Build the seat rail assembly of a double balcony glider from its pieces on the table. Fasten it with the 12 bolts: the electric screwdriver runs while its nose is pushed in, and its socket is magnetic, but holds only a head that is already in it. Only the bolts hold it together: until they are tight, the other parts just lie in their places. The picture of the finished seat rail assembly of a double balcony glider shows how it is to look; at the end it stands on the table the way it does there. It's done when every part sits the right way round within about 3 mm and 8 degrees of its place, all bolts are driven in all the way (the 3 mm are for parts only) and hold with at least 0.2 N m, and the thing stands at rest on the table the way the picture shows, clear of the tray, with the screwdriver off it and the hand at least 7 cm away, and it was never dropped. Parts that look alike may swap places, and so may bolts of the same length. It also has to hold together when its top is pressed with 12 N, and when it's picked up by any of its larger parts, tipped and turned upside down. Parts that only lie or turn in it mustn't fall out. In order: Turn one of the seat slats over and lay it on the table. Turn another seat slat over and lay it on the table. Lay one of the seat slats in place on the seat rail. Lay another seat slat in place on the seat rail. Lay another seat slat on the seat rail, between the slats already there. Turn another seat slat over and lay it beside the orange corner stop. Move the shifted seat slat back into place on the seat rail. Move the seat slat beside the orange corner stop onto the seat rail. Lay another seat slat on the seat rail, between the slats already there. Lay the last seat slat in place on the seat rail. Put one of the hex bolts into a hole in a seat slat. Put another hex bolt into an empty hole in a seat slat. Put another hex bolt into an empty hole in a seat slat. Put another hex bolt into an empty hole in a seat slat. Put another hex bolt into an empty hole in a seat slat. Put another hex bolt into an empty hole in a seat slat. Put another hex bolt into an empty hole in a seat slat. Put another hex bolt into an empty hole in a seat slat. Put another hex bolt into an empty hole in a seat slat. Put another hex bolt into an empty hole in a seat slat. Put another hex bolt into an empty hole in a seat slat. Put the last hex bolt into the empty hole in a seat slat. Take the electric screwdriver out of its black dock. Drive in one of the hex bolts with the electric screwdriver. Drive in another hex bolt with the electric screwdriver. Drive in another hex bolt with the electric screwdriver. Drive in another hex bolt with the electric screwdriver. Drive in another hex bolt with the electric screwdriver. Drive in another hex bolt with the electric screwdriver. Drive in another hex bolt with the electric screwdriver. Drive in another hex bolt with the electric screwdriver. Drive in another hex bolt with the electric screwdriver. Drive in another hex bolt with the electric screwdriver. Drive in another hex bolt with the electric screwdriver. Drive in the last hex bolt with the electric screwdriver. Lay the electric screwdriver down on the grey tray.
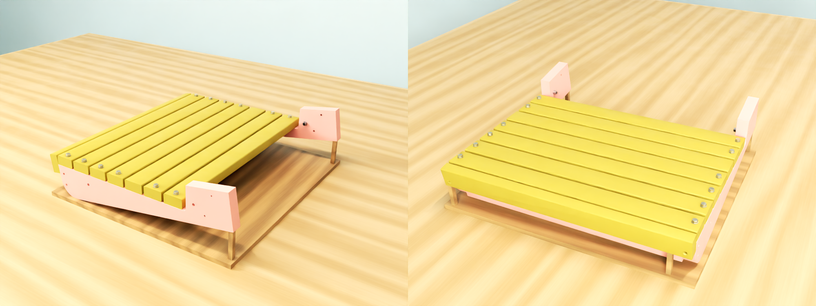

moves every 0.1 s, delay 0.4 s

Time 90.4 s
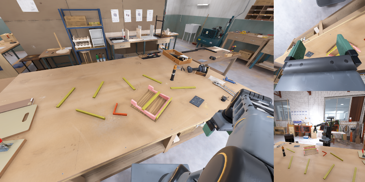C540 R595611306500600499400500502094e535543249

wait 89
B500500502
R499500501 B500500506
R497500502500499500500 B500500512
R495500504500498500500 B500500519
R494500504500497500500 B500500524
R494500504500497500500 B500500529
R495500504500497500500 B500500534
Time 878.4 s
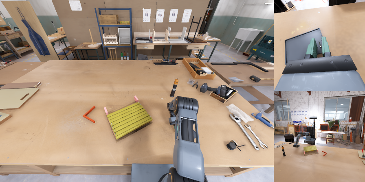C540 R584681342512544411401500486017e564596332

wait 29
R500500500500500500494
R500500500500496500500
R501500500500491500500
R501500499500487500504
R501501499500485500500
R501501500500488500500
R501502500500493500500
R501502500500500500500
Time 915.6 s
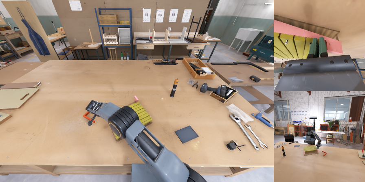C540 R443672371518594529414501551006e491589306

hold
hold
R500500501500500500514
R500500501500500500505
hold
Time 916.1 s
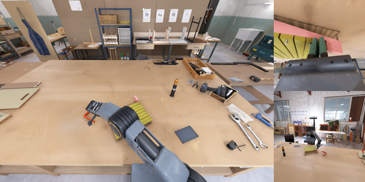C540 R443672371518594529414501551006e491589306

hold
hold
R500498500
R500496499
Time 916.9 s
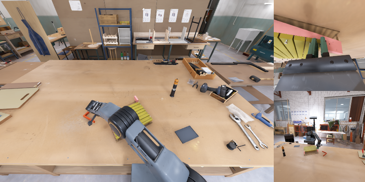C540 R443672371519594529414501551011e491588306

R500496500
hold
hold
hold
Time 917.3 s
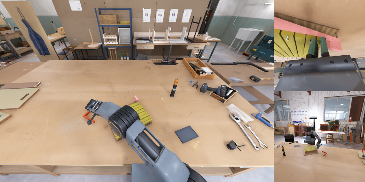C540 R443669371518594529414501551011e491587306

hold
hold
hold
hold
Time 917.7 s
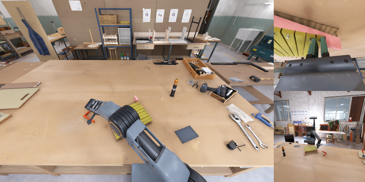C540 R443668371518594529414501551011e491587306

hold
R500497500
R500490500e500490500
R500483500e500483500
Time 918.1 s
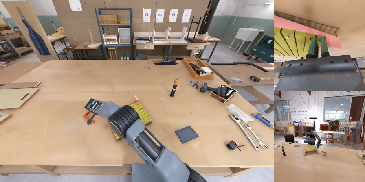C540 R443669371518594529414501551011e491587306

R500483500e499482500
R500490500
hold
hold
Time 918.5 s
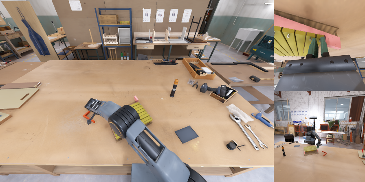C540 R443668371518594529414501551011e492586306

hold
hold
hold
hold
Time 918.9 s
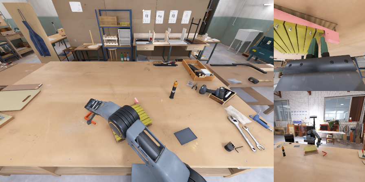C540 R443668371518594529414501551011e492587306

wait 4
R501500500
R505499499500501501500
R510497497499502502540
R519494496498505505540
R528492496496508508540
R535490498494512512540
R541489500493515516540
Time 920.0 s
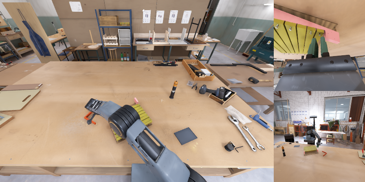C540 R444668371518594529414501552011e492586306

R543489503494517517540
R544489506495517517537
R545490510496517517500
R546490513497518518500
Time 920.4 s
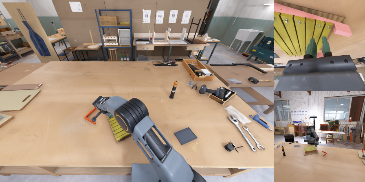C540 R457664369507598520424492564028e505571305

R546489515498518517500
R545489516498518516500
R544490517499518516500
R544490518500518516500
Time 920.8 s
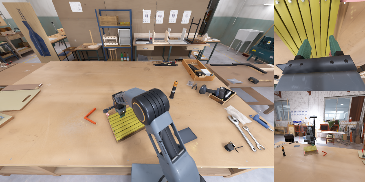C540 R476660372485598515447480582064e520561305

R544489518501518515500
R544489519502519515500
R544489521503520515500
R545490522503520514500
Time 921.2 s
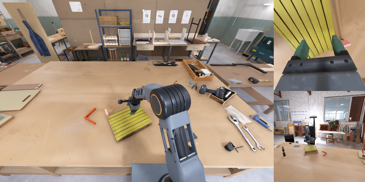C540 R496655379466592520477471593070e533557305

R545489523503520514500
R545489524504521514500
R545489525504521513500
R545489526504521513500
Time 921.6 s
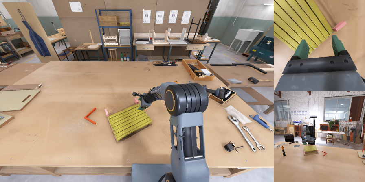C540 R513651387454583533508467594070e541556305

R545489527504521513500
R546490527505521512500
R546491526505521511500
R545492526505521510500
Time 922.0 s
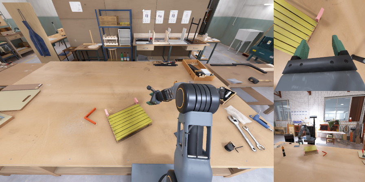C540 R533646397451571551543468585070e550557306

R543492526505521510500
R542492527504520510500
R542491528504520510500
R542492530505521509500
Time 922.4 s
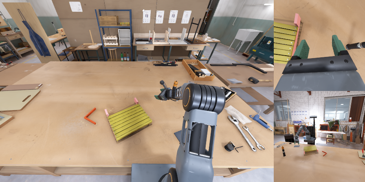C540 R553642408459558570572474564070e558560309

R542494531505521509500
R542496531504520509500
R541497533504518508500
R537498535503516507500
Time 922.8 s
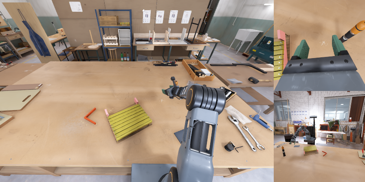C540 R574638422477547585593484534070e564567314

R530499533502512505500
R524500528502508503500
R517500521502505502500
R509501514
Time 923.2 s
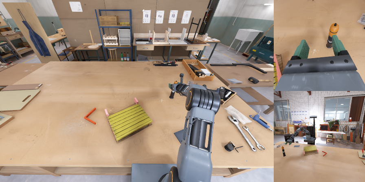C540 R592636436497540592600496506070e569578321

R503500507
hold
hold
R499500501
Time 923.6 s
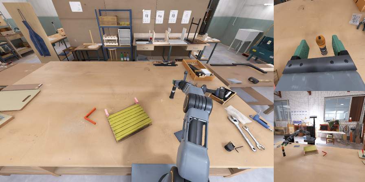C540 R601637445504538593600501495070e571587325

hold
hold
hold
hold
